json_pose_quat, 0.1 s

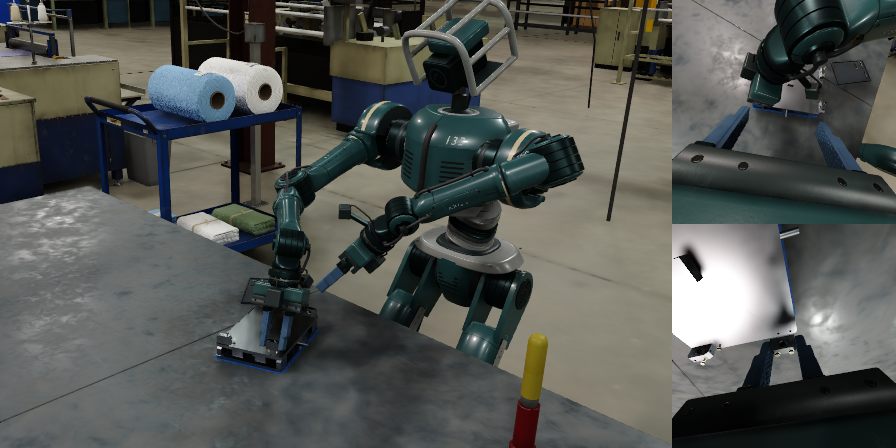R 624 -4 67, 34 14 -93, -40 91 -1, 31. L 518 60 208, 24 -62 -74, -94 -35 0, 90. Base. Camera 1496 991 816, -68 -65 -34, -70 72 3
{"right": {"position": [0.624, -0.004, 0.067], "rotation": [0.185, -0.203, 0.961, 0.036], "gripper": 0.031}, "left": {"position": [0.518, 0.060, 0.208], "rotation": [0.203, 0.768, -0.531, 0.294], "gripper": 0.090}, "base": [0.000, 0.000, 0.000]}

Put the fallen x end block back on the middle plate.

{"right": {"position": [0.623, -0.003, 0.066], "gripper": 0.028}}
